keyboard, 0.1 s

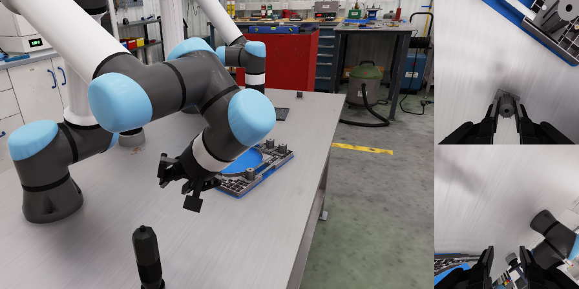R -101 370 586, -52 71 47, -85 -50 -19, 43. L 131 481 1227, 0 100 1, -99 -1 12, 25. Camera 1283, -2 43 90, 100 4 0

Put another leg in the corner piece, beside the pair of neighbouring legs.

R> a20 s13 k3 e2 L> x11
